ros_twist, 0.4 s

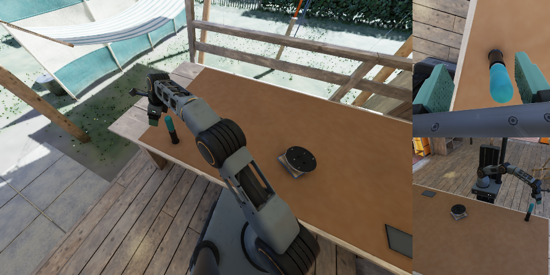R 311 602 248, -15 31 -94, 92 40 -1, 76. Base. Head 25 56. Camera 7 197 736, 51 24 -83, 42 -91 0

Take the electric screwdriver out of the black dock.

twist: {linear: {x: 0.064, y: -0.032, z: 0.001}, angular: {x: 0.00, y: 0.00, z: -0.11}}
gripper: {position: 0.076}
cmd_vel: {linear: {x: -0.001, y: 0.000}, angular: {z: -0.006}}
head: {pan: 0.00, tilt: 0.00}
